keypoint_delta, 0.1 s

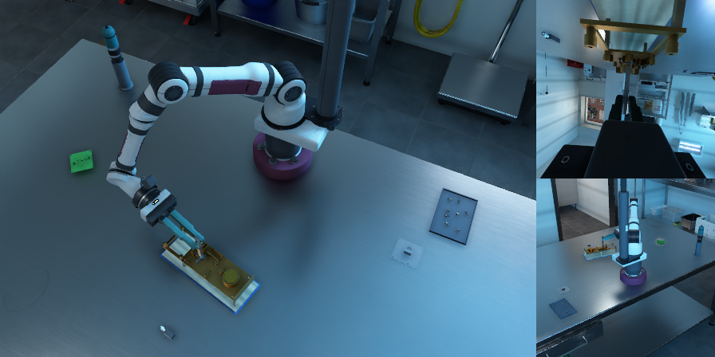R -168 1006 535, 76 21 -62, 63 0 77, 11. Camera 1128, 0 82 58, 100 0 0

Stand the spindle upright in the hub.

R508499507491506495480505476
